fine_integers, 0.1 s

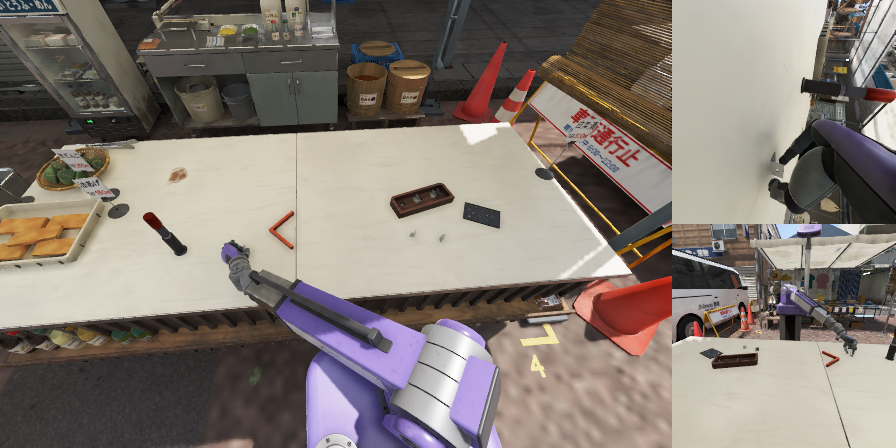R 570 481 780, 78 -23 -58, 29 96 0, 7, tips 15 29 122, 15 66 123, 7 36 87, -9 31 78, -18 32 70. Base. Head -5 54. Camera 28 166 1653, 59 -5 -81, -9 -100 0
56989,48143,77962,3174,21707,-1650,684,1470,2917,12216,1518,6601,12271,666,3601,8689,-855,3118,7815,-1817,3209,7032,0,0,0,-877,9425

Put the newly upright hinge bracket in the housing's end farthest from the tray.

56696,48180,79549,3166,21717,-1654,649,1467,2973,12140,1519,6570,12254,666,3611,8707,-866,3122,7725,-1756,3158,7012,3,11,0,-882,9417
